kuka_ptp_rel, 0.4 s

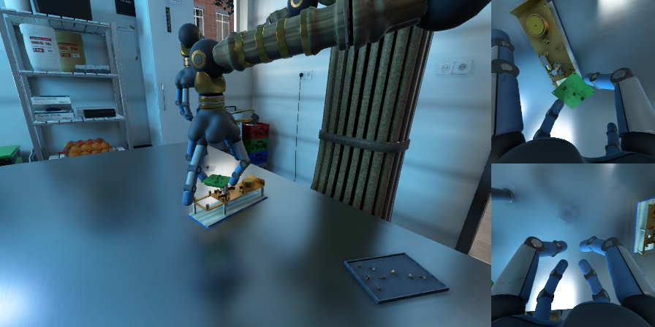R joints 72 62 -95 118 63 -99 7, 561 -336 239, 0 0 -100, 78 62 0, 40, tips 0 -29 179, 30 0 179, 0 30 179, -30 1 179. L joints 26 65 -98 83 69 -80 3, 672 32 122, -7 -3 -100, -53 85 1, 66, tips 0 43 178, 137 0 165, 0 -42 178, -134 0 167. Torso joints 472. Base. Camera 945 519 345, -57 -76 -32, -80 60 1

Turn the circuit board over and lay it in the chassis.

R: PTP_REL {A1 -0.03, A2 0.00, A3 0.00, A4 0.08, A5 -0.02, A6 -0.04, A7 0.10}
R: GRIP(40.1)
L: PTP_REL {A1 -4.86, A2 -0.53, A3 0.45, A4 -7.48, A5 1.49, A6 2.08, A7 -12.84}
L: GRIP(62.6)
